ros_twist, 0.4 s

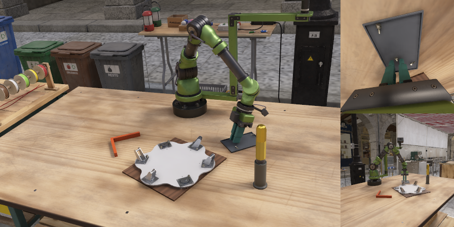R 241 286 22, 22 -25 -94, 74 67 -1, 14. Camera 1436 589 783, -80 -39 -45, -39 92 -10

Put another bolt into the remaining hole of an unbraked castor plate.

twist: {linear: {x: -0.014, y: 0.015, z: 0.005}, angular: {x: -0.61, y: -0.57, z: 0.02}}
gripper: {position: 0.014}
